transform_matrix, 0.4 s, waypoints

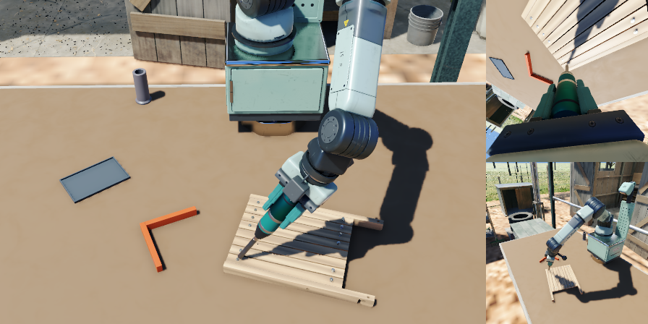R 536 -20 178, -6 -46 -89, 64 66 -38, 37. Camera 1209 -91 915, -74 0 -67, 1 100 0
matrix: -0.765 0.641 -0.059 0.536 0.591 0.664 -0.457 -0.020 -0.254 -0.385 -0.887 0.178; gripper: 0.037

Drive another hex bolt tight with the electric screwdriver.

matrix: -0.759 0.650 -0.034 0.553 0.636 0.730 -0.250 0.008 -0.138 -0.211 -0.968 0.212; gripper: 0.000
